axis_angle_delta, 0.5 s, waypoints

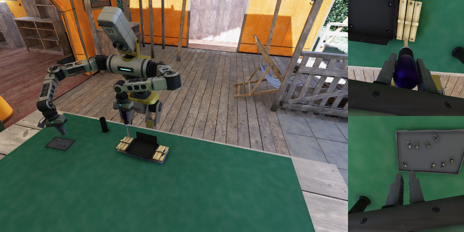R 493 -270 85, -6 17 -98, 29 -94 -18, 11. L 350 105 194, 0 0 -100, -11 -99 0, 35. Base. Camera 1111 638 852, -78 -23 -59, -30 95 2

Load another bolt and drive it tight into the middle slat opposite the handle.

right position: -0.4 -5.1 -4.9; rotation: -0.47 -0.08 -0.88 21.7
left position: 0.0 0.0 0.1; rotation: -0.28 -0.69 -0.66 0.1; gripper: 0.0
base: 0.0 0.0 0.0
